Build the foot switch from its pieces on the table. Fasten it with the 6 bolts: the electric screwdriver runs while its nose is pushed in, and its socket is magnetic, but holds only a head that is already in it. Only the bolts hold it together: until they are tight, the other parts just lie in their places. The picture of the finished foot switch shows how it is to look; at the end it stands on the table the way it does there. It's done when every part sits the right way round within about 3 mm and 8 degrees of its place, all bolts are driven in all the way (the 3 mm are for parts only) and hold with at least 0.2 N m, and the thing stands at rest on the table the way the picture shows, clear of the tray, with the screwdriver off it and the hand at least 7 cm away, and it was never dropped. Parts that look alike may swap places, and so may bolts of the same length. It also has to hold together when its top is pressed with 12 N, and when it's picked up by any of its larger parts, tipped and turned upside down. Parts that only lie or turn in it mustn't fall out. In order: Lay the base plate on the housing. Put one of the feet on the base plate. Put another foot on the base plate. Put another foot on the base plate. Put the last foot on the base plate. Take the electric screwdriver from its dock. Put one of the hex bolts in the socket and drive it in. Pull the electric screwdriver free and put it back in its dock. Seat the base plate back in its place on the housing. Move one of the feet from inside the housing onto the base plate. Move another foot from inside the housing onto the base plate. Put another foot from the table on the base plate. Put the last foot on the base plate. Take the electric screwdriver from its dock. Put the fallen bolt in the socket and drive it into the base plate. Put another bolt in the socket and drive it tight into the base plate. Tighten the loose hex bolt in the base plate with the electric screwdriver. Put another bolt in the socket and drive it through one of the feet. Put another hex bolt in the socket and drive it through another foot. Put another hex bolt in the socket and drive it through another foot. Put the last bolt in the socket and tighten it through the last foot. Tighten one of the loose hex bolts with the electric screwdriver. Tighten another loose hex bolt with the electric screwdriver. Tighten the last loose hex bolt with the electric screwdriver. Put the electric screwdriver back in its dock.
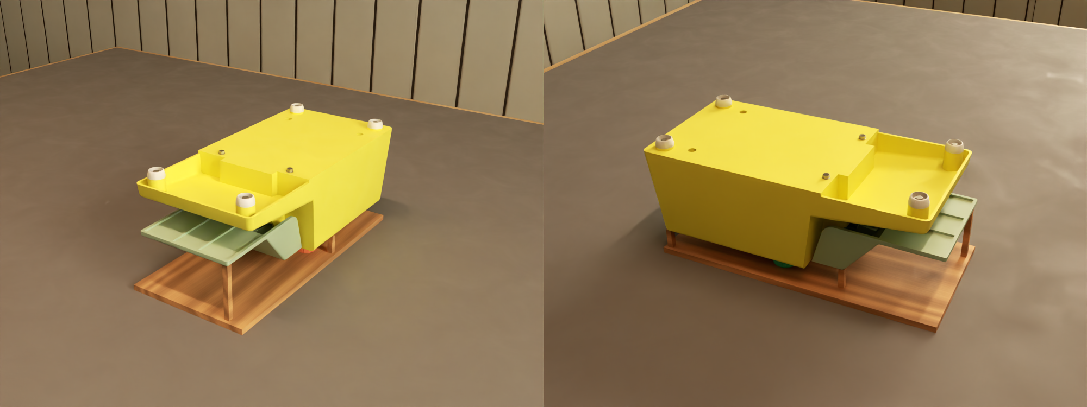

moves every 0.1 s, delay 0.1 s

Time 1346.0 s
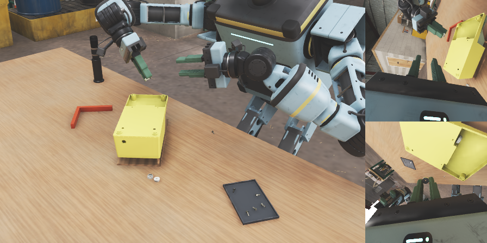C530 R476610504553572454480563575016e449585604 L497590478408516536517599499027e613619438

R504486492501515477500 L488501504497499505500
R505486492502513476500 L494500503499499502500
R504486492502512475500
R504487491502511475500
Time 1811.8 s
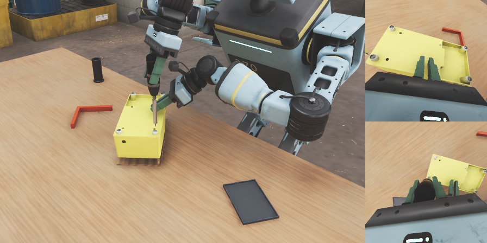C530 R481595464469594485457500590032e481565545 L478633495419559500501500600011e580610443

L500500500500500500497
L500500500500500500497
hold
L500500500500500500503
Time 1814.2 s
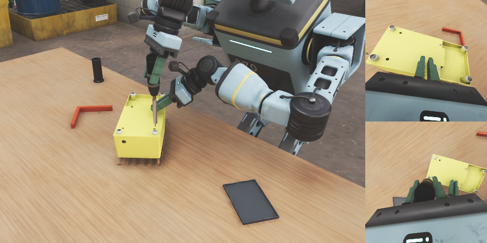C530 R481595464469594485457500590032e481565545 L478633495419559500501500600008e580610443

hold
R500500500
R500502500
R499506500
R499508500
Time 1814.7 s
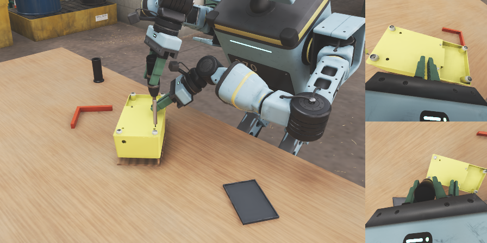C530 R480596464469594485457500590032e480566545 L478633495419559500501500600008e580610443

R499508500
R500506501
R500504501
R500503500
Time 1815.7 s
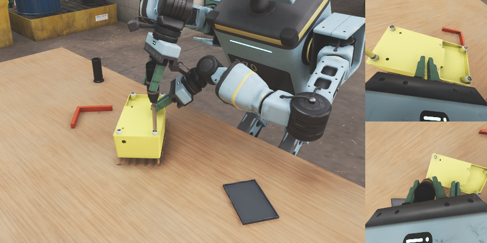C530 R480600464469594485457500590032e479568545 L479633495419559500501500600008e580610443

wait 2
R500500500
R500499500
R499498500
hold
R500499500
R501501500
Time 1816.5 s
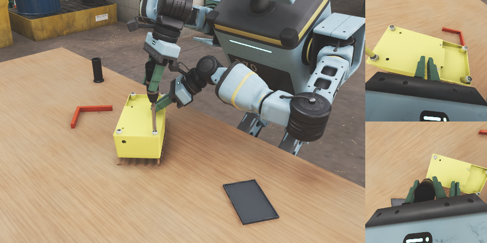C530 R480600464469594485457500590032e479568545 L478633495419559500501500600008e580610443

hold
R500500500
hold
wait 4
R501500501
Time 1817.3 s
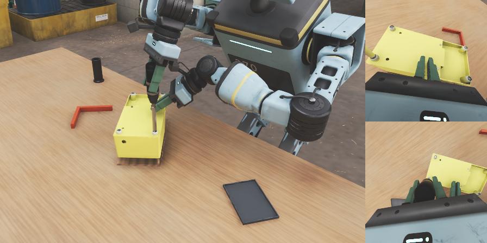C530 R480600464469594485457500590032e479568545 L478633495419559500501500600008e580610443

R501501501
hold
R500501500
R500501500
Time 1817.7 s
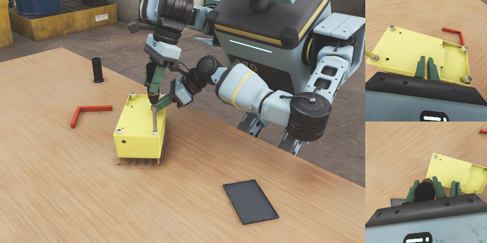C530 R480601464469594485457500590032e478568545 L478633495419559500501500600008e580610443

R500501500
hold
hold
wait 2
R500500501
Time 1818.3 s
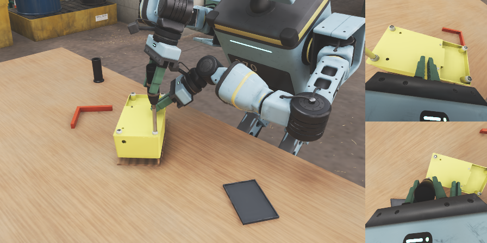C530 R480601464469594485457500590032e478569545 L478633495419559500501500600008e580610443

hold
hold
R499500501
R499500500
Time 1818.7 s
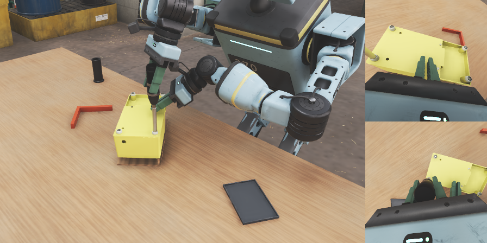C530 R480601464469594484457501590032e478569545 L478633495419559500501500600008e580610443

hold
R500500499
R501500499
hold
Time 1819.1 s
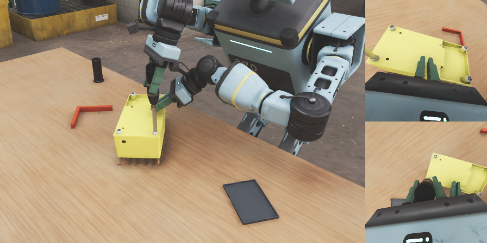C530 R480601464469594485457500590032e478569545 L479633495419559500501500600008e580610443

R502500500
R502500501
R501500502
hold
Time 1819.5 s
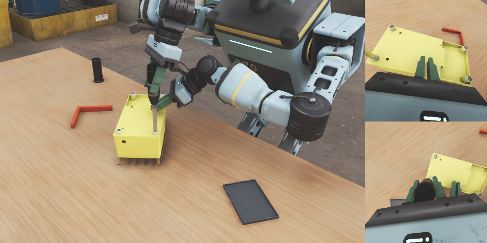C530 R480601464468593485457500590032e478569545 L478633495419559500501500600008e580610443

R499501502
hold
R499500501
hold
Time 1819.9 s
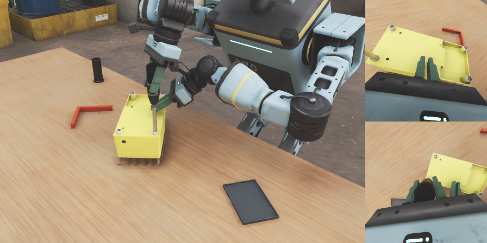C530 R480601465469594484457501590032e477569546 L479633495419559500501500600008e580610443

hold
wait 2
R500501501
R500501500
R500501499
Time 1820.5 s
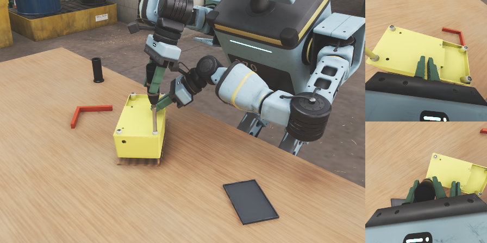C530 R480601465469594484457501590032e478569546 L479633495419559500501500600008e580610443

hold
R500501499
R500500499
hold
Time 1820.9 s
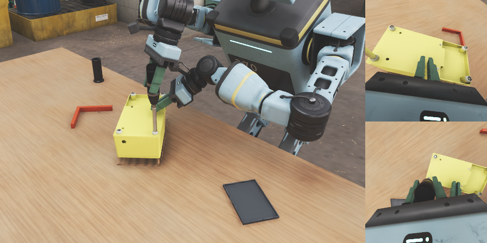C530 R480601464469594485457500590032e478569545 L479633495419559500501500600008e580610443

R500500499
hold
hold
hold
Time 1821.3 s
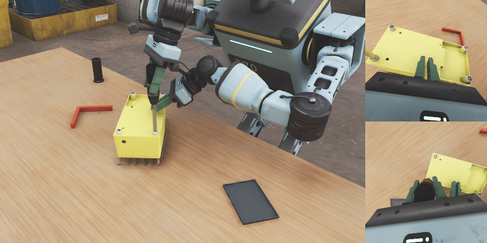C530 R480601464469594485457500590032e479569545 L479633495419559500501500600008e580610443

hold
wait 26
R501501500
hold
R501500500
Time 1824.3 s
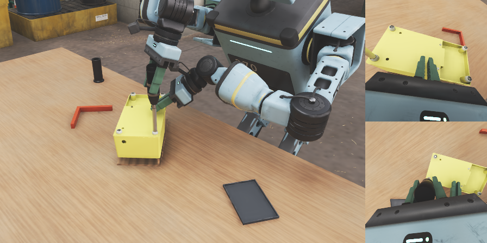C530 R480601464468594485457500590032e479569545 L478633495419559500501500600008e580610443

R501500500
hold
hold
R501500501
hold
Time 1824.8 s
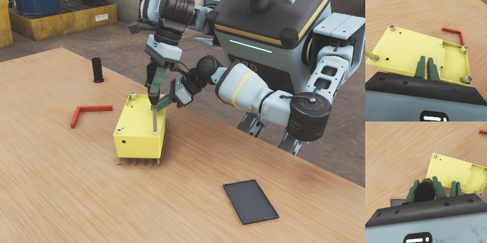C530 R480601464468594485457500590032e479569545 L478633495419559500501500600008e580610443

R501500500
hold
hold
hold
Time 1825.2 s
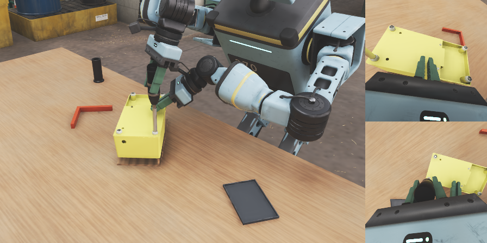C530 R480601464468593485457500590032e478569545 L478633495419559500501500600008e580610443

hold
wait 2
R500501500
R499500500
R498500500
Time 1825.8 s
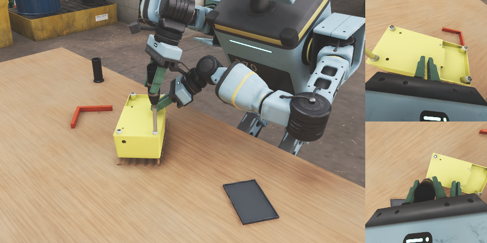C530 R480601464468593485457500590032e478569545 L478633495419559500501500600008e580610443

R498500500
R498500500
R498500500
hold
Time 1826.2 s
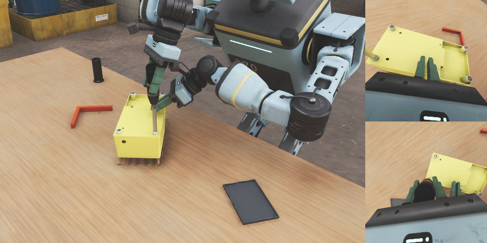C530 R480601464469594485457500590032e478569545 L479633495419559500501500600008e580610443

hold
hold
hold
hold
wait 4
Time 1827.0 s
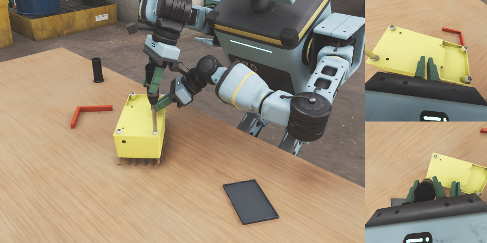C530 R480601464470594485457501590032e478569545 L479633495419559500501500600008e580610443

hold
hold
hold
hold
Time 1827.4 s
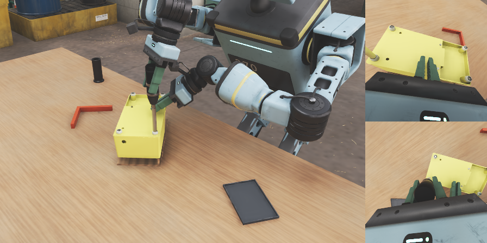C530 R480601464470594485457501590032e478569545 L479633495419559500501500600008e580610443

hold
hold
hold
hold
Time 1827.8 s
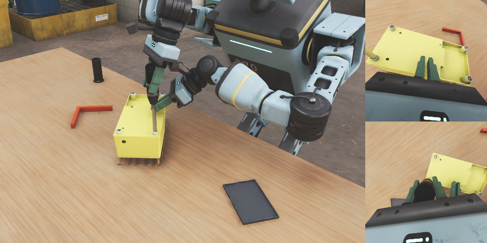C530 R480601464470594485457501590032e478569545 L479633495419559500501500600008e580610443

hold
hold
hold
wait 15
R500501500 L500501500
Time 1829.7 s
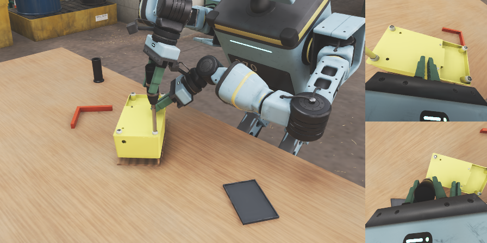C530 R480601464469594485457500590032e478569545 L479633495419559500501500600008e580610443

R501504500 L500503500
R501505500 L500506500
R501506500 L500507500
L499506500
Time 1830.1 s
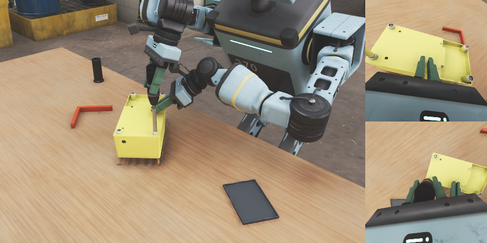C530 R480602464469594485457500590032e478569545 L479634495419559500501500600008e580611444

R500506500 L499508499
hold
R499506499 L500508499
hold
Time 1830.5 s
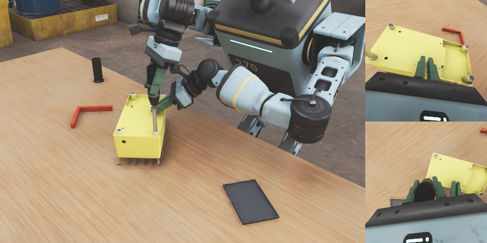C530 R480602465468593484457501590032e478569545 L478634495418558500501500600008e580612444

hold
R500506499
hold
hold
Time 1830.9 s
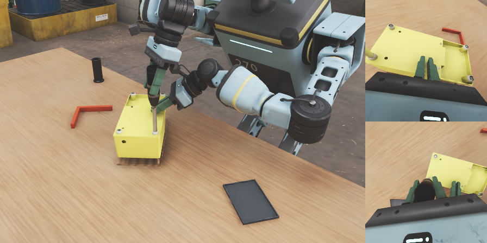C530 R480603465468594484457500590032e478569545 L478634495418558500501500600008e580612444

hold
hold
hold
hold
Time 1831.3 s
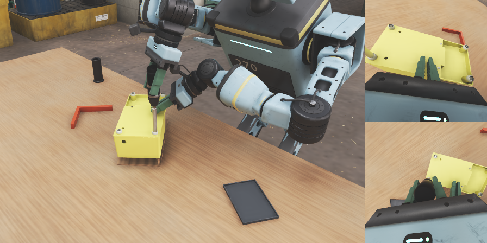C530 R480603464468594484457500590032e478569545 L478634495418558500501500600008e580612444

hold
hold
Le501555520
hold
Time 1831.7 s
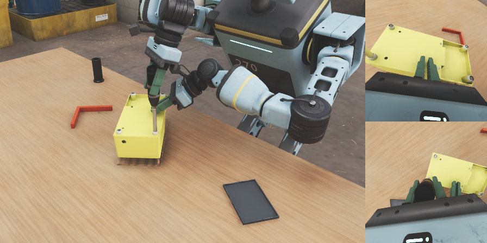C530 R480603464468594484457500590032e478569545 L478634495418558500501501600008e580612444

hold
R499505500
R499506500 L499507499
hold
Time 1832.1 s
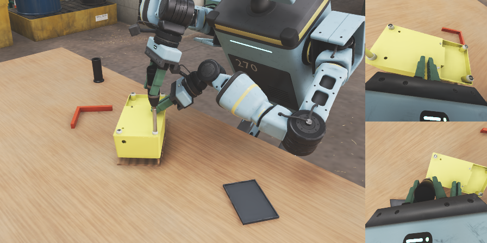C530 R480603465468594484457501590032e478570545 L479634496418558501501500600008e581626448

R500506499 L500508499
hold
hold
R500506499
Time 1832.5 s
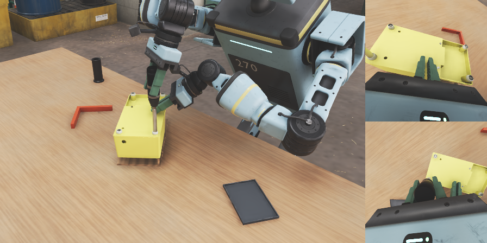C530 R480603465468593484457501590032e478570545 L479634496418558501501500600008e581626448

hold
hold
R499506499
hold
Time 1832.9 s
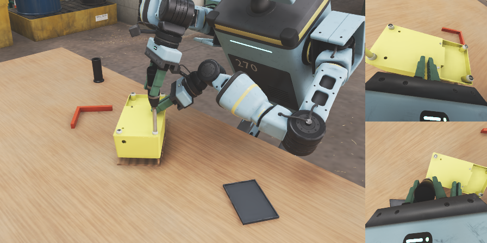C530 R480603464468593484456500590032e478570545 L479634496418558501501500600008e581626448

hold
R500506499
hold
L499509499
hold
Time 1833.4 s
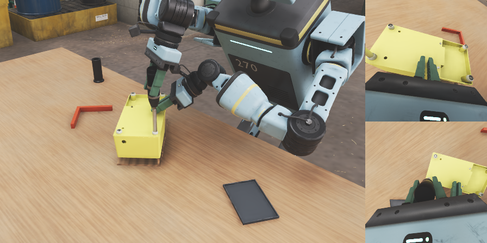C530 R480603464468594484457500590032e478570545 L479634496418558501501500600008e581626448

hold
hold
hold
hold
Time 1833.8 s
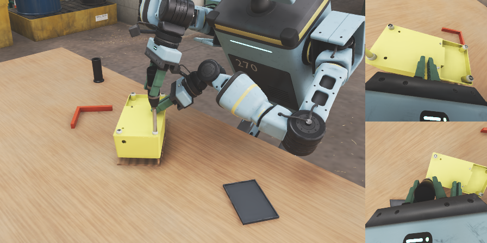C530 R480603464468593484457500590032e478570545 L479634496418557501501500600008e581626449

hold
R500503500
R500500500
R499497500
R499495499
R500490500
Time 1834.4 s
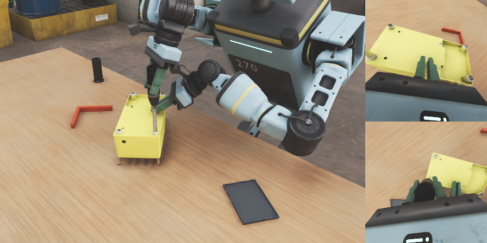C530 R480602465468594484457501590032e478569545 L478634496418557501501500600008e581626449

R501486500
R501490500
hold
hold
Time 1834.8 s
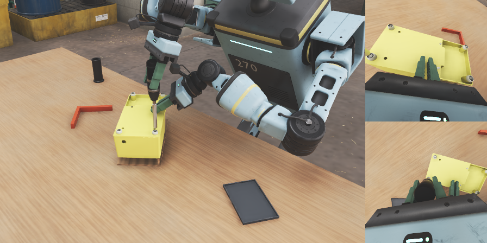C530 R480598465469594485457500590032e479567545 L478634496418557501501500600008e581626449

hold
hold
hold
hold
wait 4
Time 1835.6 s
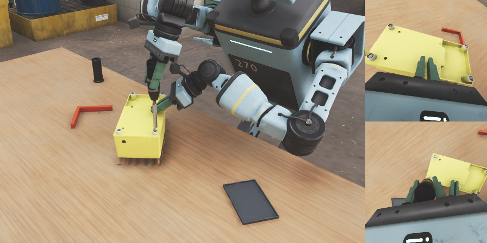C530 R480598465469594485457500590032e479567545 L478634496418557501501500600008e581626449

hold
hold
hold
hold
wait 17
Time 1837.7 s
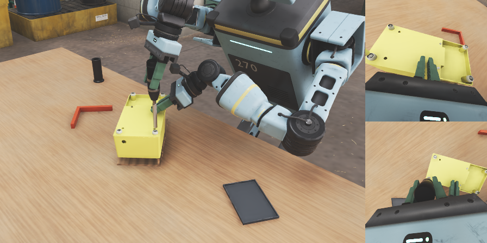C530 R480598465469594485457500590032e479567545 L478634496418557501501500600008e581626449

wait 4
R497498499500498500500
R493494499500495500500
R485490499500490500500
R478488500500484499500
R470489500500478499500
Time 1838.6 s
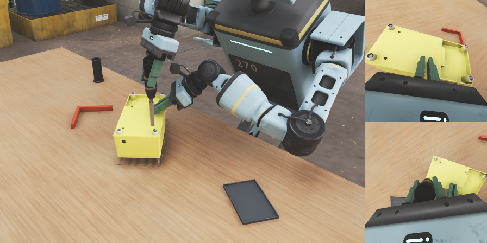C530 R477596464470594483450500586032e478567546 L478634496418557501501500600008e581626449

R464493500500474500500
R463499500500475501500
R467504499499478501500
R476507499499483501500
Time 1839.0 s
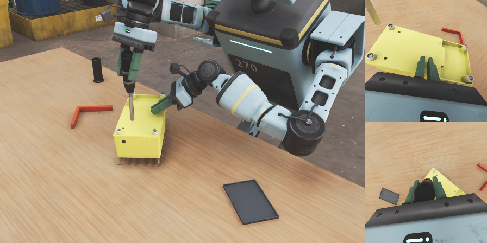C530 R463593465478594474423500564032e472568552 L478634496418557501501500600008e581626449

R485506500500489500500
R492504500500495500500
hold
hold
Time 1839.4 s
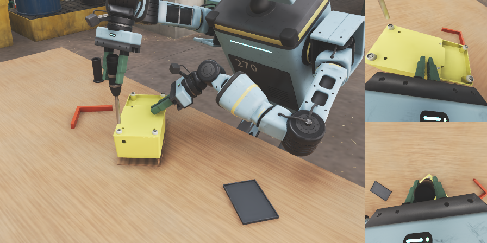C530 R456596465483594469413500549032e469570554 L478634496418557501501500600008e581626449

hold
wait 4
R500500499500499500500
hold
R499500500500500500500
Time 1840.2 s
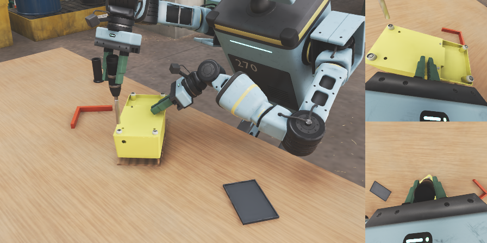C530 R456596464483594469413500548032e469570554 L478634496418557501501500600008e581626449

hold
hold
hold
hold
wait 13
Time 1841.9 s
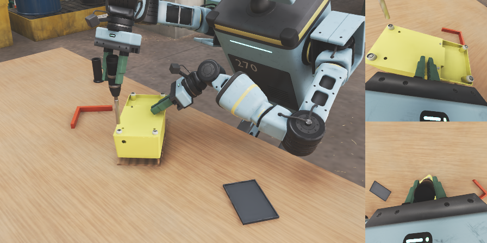C530 R456596465482594469413500548032e469570554 L478634496418557501501500600008e581626449

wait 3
R500501500
R500504499
R499507499
R499510500
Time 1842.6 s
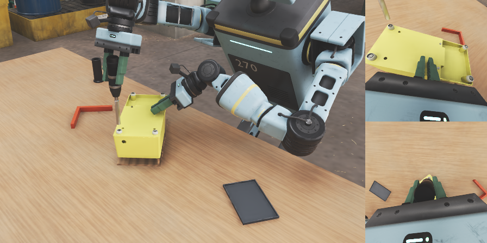C530 R456597464482594469412499548032e469571554 L478634496418557501501500600008e581626449

R499510500
R499508499
R499505499
hold
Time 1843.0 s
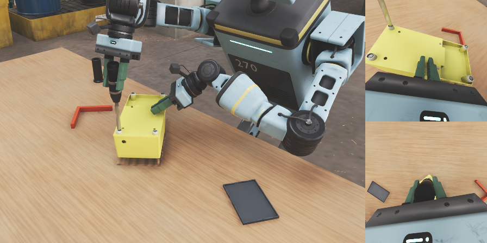C530 R456601464483594469412500548032e468573555 L478634496418557501501500600008e581626449

R499501500
hold
hold
hold
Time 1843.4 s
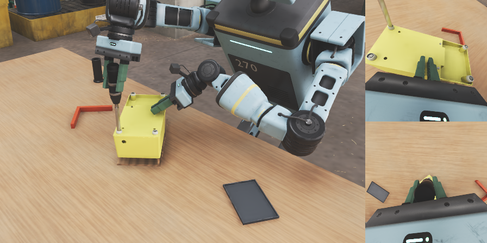C530 R456601464483593469412500548032e468573555 L478634496418557501501500600008e581626449

hold
hold
R500503500
R500505501 L500508499
R500507500
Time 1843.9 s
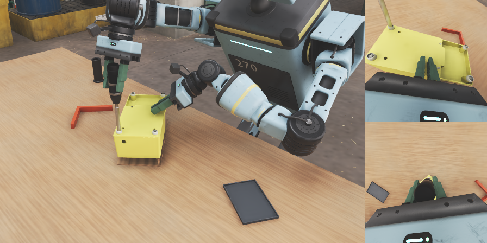C530 R456601464482593469413499548032e468573555 L478634496418557501501500600008e581626449

R500507500 L500508499
R500505500
R499506499
R499507499
